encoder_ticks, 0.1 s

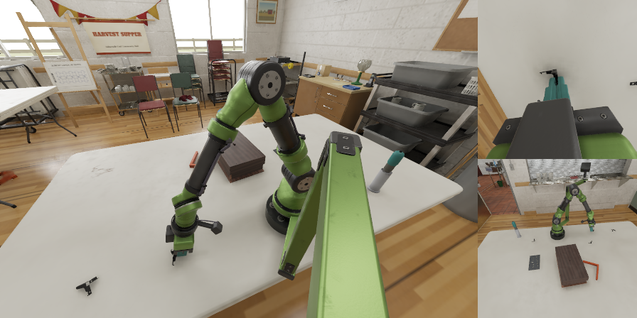R joints -36 24 12 124 -27 22 22, 272 282 31, 19 16 -97, 62 -79 -1, 5. Camera 16 421 561, 33 -73 -60, -91 -41 0
1639,2320,2190,3463,1746,2295,2302,5

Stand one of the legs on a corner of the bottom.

1682,2274,2211,3454,1744,2386,2226,0
